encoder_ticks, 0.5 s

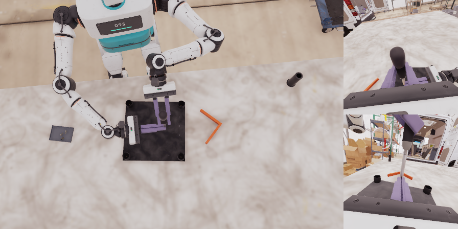R joints 73 17 -85 52 -14 49 -96, 613 94 96, 9 99 -14, 100 -9 0, 3. L joints 94 32 -72 105 -132 85 -116, 628 101 251, 82 -6 -57, -8 -100 -1, 29. Torso joints 212. Base. Camera 903 79 1375, -26 5 -96, 22 98 -1
2879,2246,1078,2644,1885,2605,951,3,3120,2407,1225,3237,544,3017,723,29,212,0,0,2048

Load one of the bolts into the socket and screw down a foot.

2879,2247,1078,2645,1886,2604,950,0,3111,2410,1219,3243,535,3012,730,0,212,0,0,2048
